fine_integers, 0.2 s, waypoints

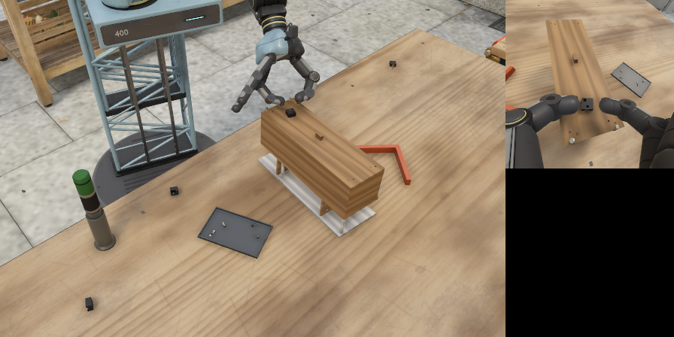R 576 251 956, 78 -13 -61, -9 -99 9, 26, tips 0 -26 158, 30 125 157, 0 23 160, -30 124 157. Base. Camera 1377 -184 1638, -65 28 -71, 39 92 0
57596,25055,95593,27150,-623,13260,2594,0,-2609,15801,3034,12450,15696,0,2314,16022,-3034,12439,15732,0,0,0

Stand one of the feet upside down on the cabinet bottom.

57819,25069,95767,28174,-467,11300,2292,0,-2529,15701,3034,12050,16096,0,2129,15923,-3034,12239,15932,2,2,-3
